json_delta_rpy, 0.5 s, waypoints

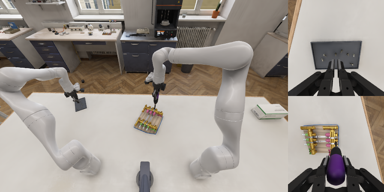R 482 -75 228, 0 1 -100, 91 -42 -1, 35. L 558 627 56, 0 -1 -100, -89 -45 0, 7. Camera -81 2 826, 68 2 -73, 3 -100 0

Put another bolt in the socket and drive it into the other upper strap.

{"right": {"position": {"x": 0.0, "y": 0.0, "z": 1.0}, "grip": 0.00}, "left": {"position": {"x": 0.0, "y": 0.0, "z": 0.1}, "grip": 0.10}}
